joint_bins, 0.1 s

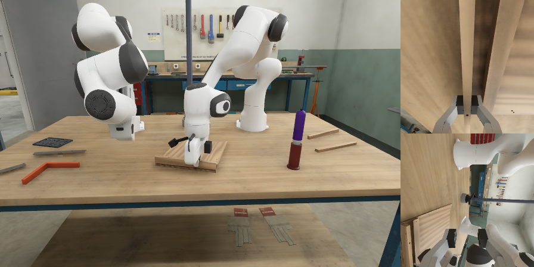R joints 2 47 15 74 10 129 -71, 533 -205 983, -95 0 -30, -30 -1 95, 31. L joints 8 40 25 114 -31 32 -52, 554 24 795, 0 0 -100, -96 29 0, 8. Camera 1343 5 1186, -94 4 -33, 4 100 0

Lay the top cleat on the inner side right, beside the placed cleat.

128 128 128 128 128 128 128 98 128 129 128 128 128 128 128 0
